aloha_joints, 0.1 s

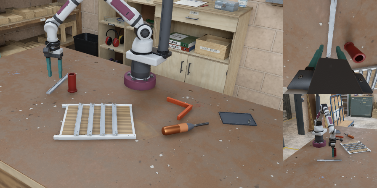R joints 46 42 96 -13 50 101, 301 -312 67, 0 0 -100, -34 94 0, 44. Camera 1260 739 690, -77 -44 -46, -52 85 6
[0.802, 0.725, 1.669, -0.229, 0.875, 1.760, 0.55]

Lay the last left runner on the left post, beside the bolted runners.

[0.807, 0.751, 1.677, -0.217, 0.834, 1.767, 0.42]
